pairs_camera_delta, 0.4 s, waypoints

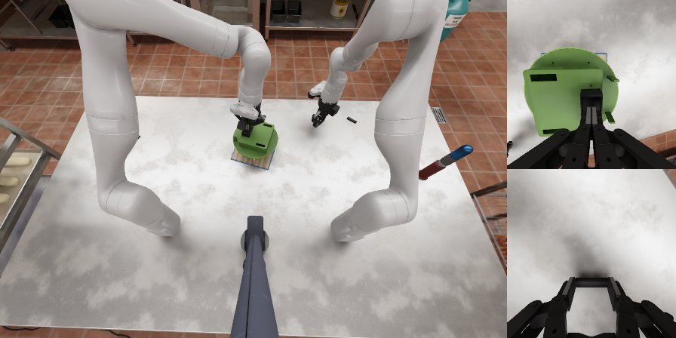R 309 -228 975, 0 44 90, 75 -60 30, 47. L -20 -173 807, -7 39 92, -95 -32 6, 0. Camera 805, 0 -44 -90

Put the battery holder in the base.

R: position x=+0 y=+0 z=+0 rotation rx=+0.1 ry=-0.1 rz=-0.1 grip=-10 | L: position x=+1 y=+2 z=+4 rotation rx=+2.0 ry=-1.8 rz=+0.9
